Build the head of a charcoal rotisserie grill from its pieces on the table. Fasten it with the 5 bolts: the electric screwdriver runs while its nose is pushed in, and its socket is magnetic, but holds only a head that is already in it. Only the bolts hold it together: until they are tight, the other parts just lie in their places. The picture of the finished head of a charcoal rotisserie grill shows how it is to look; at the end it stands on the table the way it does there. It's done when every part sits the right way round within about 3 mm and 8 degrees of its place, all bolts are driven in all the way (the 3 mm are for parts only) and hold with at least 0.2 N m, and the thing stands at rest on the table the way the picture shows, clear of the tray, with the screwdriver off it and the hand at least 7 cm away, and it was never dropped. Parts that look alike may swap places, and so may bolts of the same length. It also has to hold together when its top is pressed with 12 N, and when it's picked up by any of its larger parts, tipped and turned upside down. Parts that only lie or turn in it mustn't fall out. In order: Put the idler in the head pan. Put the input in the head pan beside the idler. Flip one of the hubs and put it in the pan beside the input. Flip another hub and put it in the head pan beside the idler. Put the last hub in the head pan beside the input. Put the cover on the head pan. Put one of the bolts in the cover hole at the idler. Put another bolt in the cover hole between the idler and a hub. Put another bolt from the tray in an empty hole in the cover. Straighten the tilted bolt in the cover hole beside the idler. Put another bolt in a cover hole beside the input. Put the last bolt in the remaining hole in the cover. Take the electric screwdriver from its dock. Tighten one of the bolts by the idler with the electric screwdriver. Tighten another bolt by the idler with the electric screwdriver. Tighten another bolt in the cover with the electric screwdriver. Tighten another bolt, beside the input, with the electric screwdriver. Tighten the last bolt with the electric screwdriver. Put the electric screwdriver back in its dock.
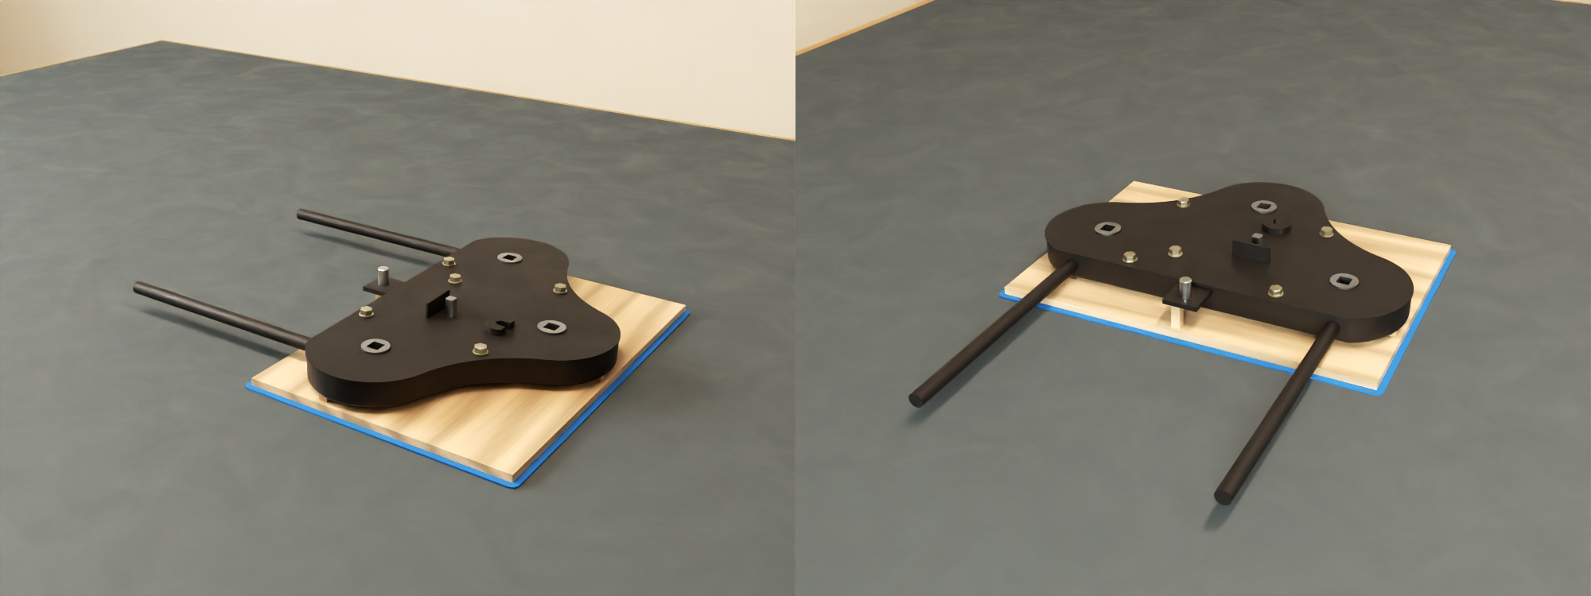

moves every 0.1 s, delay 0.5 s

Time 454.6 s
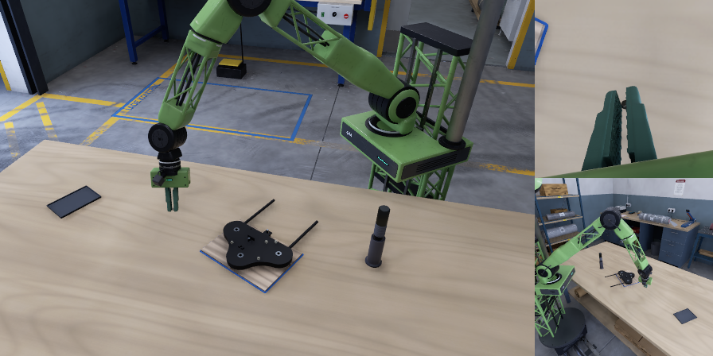C535 R428716506501594466400499496008e484558550

R555494487482483491500
R555494488482482490500
R552496489483482489500
R547499491484484489500
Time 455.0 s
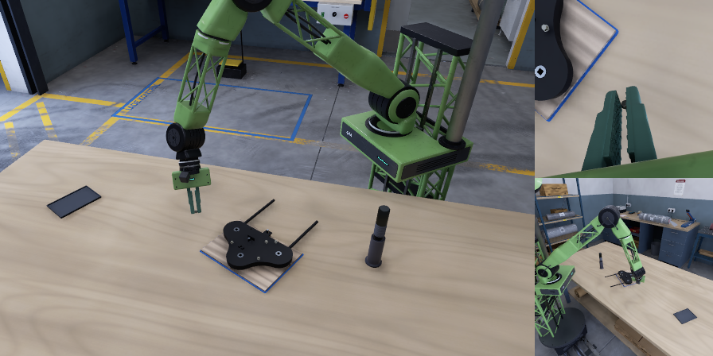C535 R447715501513586450403500475008e486556551

R538503494487486490500
R526505496490488491500
R514506497493492493500
R506507499495495495500
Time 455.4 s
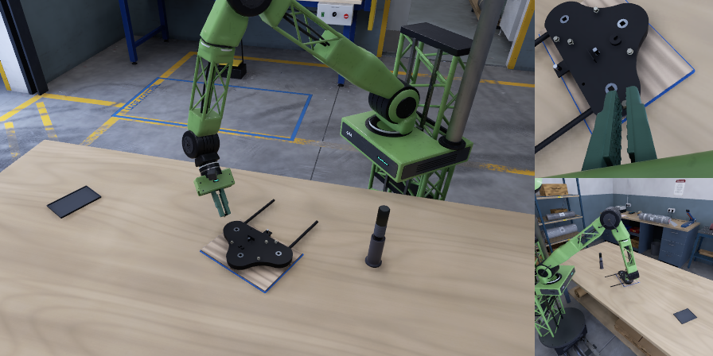C535 R474712495539566436415500448008e482561548

R502504500
hold
R500500500
hold
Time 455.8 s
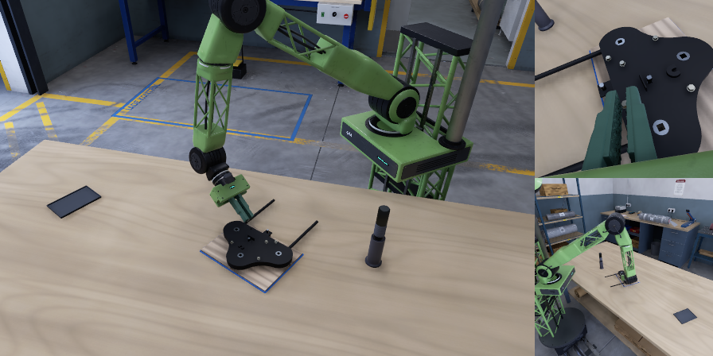C535 R489713493558550435425500433008e478569544

hold
hold
hold
hold
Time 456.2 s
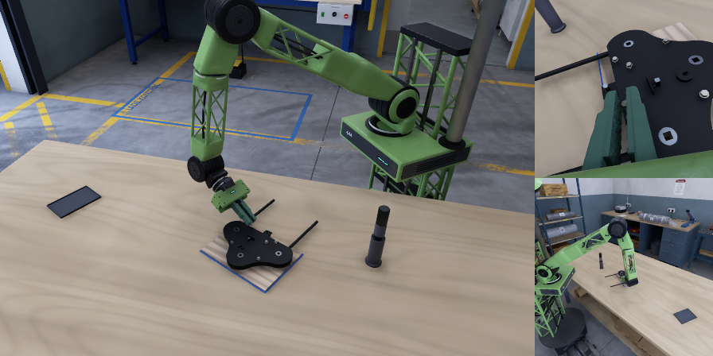C535 R490715492563545436429500430008e475574543

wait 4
R500501500
R500504500
R500507500
R500508500
R500506499
R500505499
R500503500
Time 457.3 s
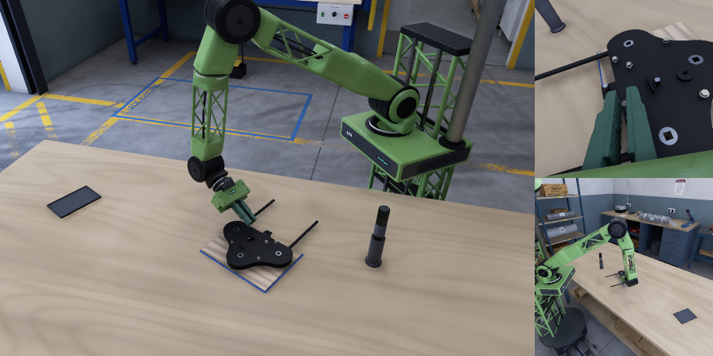C535 R490716492562545436428500430008e475574543

R500502501
hold
hold
hold
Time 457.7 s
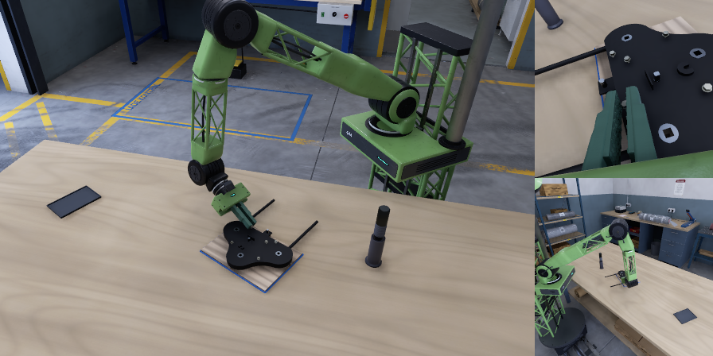C535 R490719492562545436428500430008e474577542

hold
hold
hold
hold
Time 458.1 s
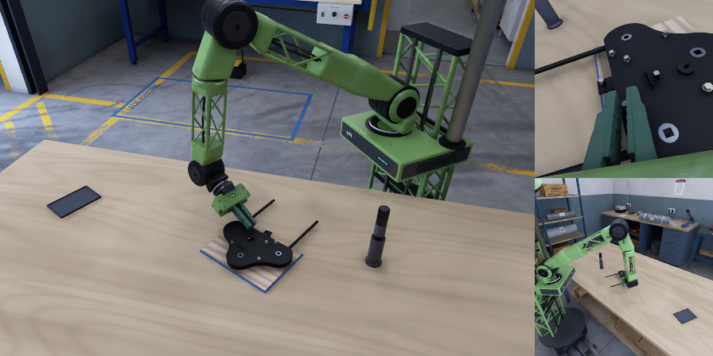C535 R490719492562544436428500430008e473578542

R500501500
hold
R500500501
R499500501
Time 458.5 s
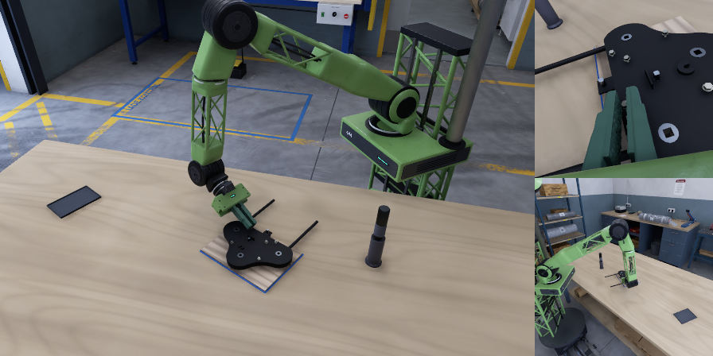C535 R490719492562544436428500430008e473578542

R499500500
hold
R500501498
hold
R501501499
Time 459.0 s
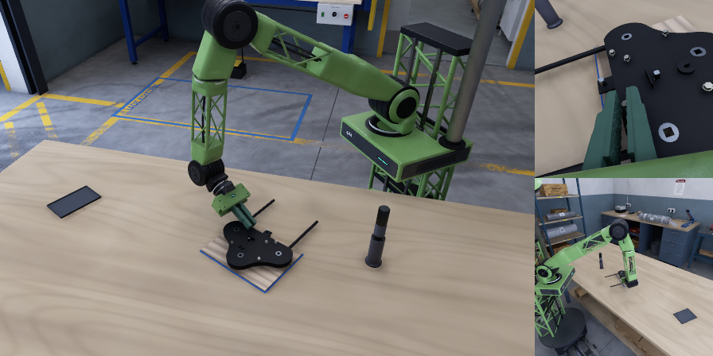C535 R490719492562545436428500430008e474578542

R502501500
hold
R502501501
hold
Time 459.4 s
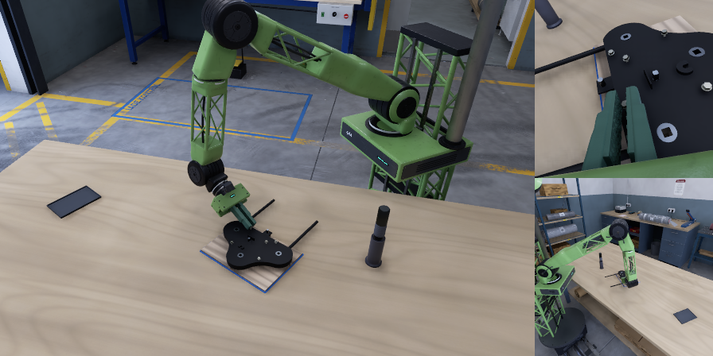C535 R490719492563545436428500430008e474578542

R501501502
R500501502
R499501501
hold
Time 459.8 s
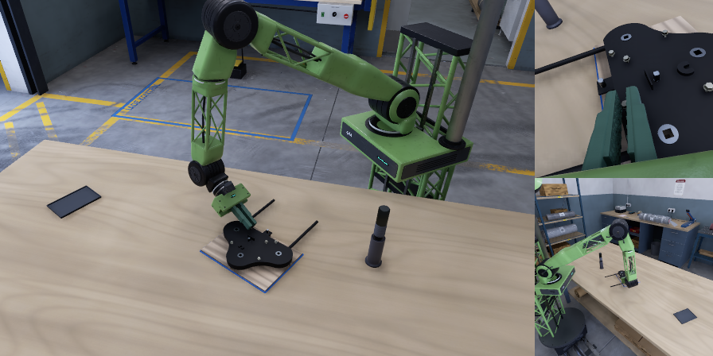C535 R490719492562545436428500430008e474578542

R498501500
hold
R498501499
R500501499
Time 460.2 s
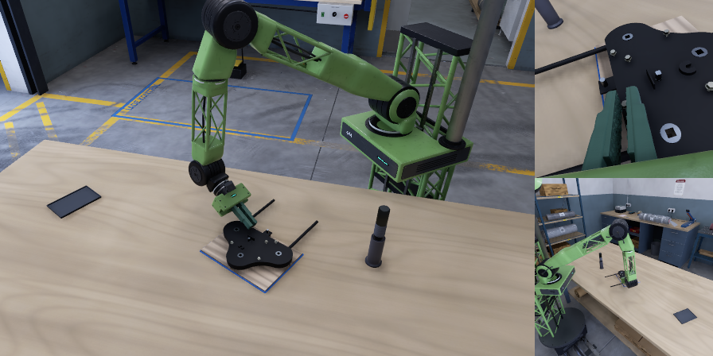C535 R491719492563544436428500430008e474578542

R501501499
hold
R501502500
hold
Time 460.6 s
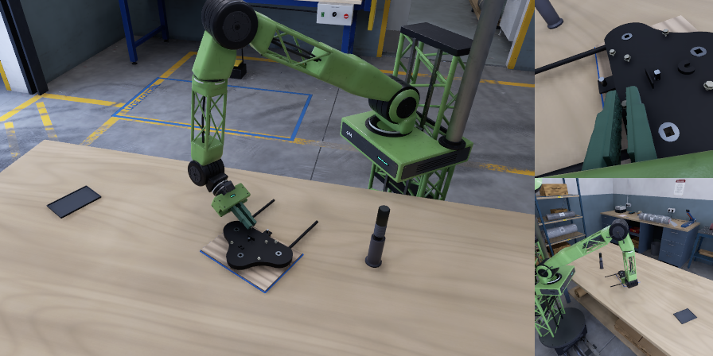C535 R490719492563545436428500430008e473578542

hold
hold
hold
hold
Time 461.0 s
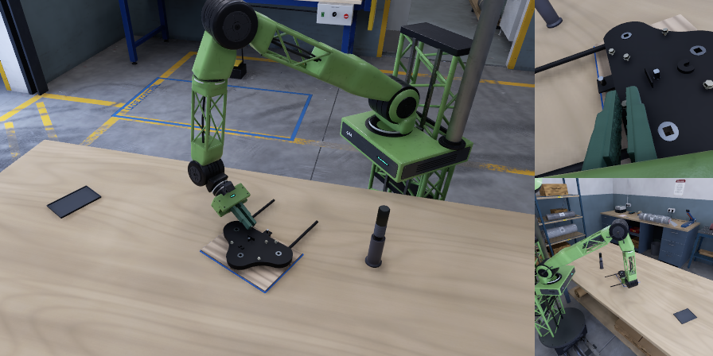C535 R490719492562545436428500430008e473578542

hold
R501501499
R501502499
hold
R501501499500500500515
R501501499500500500505
hold
R501500500
hold
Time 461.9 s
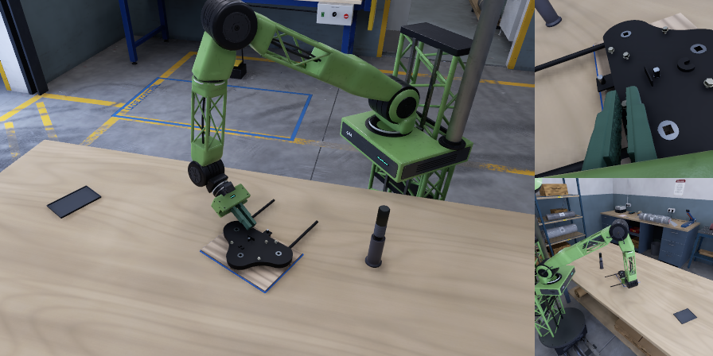C535 R490720492562545436428500430008e473578542

R500498500
R499496500501500501514
R499494501505500505500
R499493501510500510500
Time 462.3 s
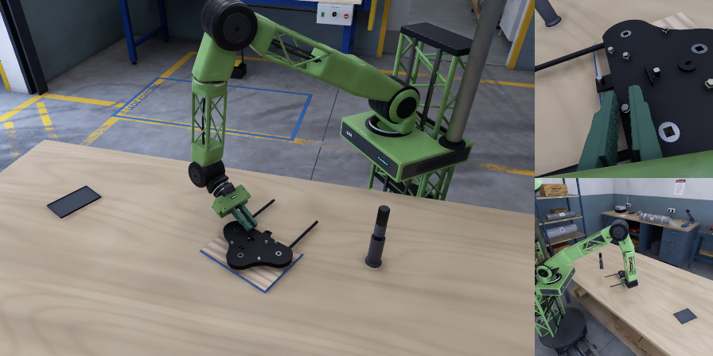C535 R490720492562545436428500430013e473579542

R499494501515500515500
R498496502519500519500
R497497504521500521500
R497496505522500522500
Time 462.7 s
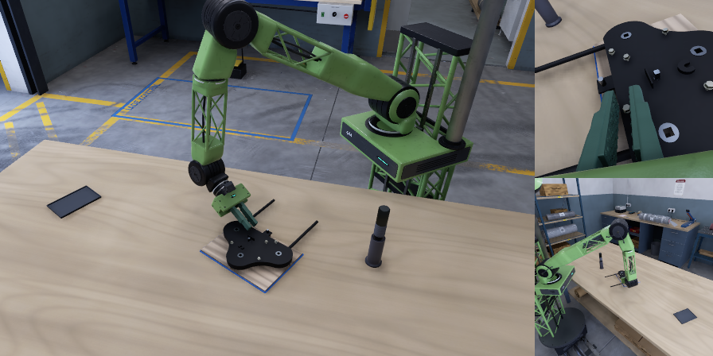C535 R490719492562547437428500430021e474577542

R496495504521499521500
R496494504519499519500
R496494504517500516500
R497493502513500513500
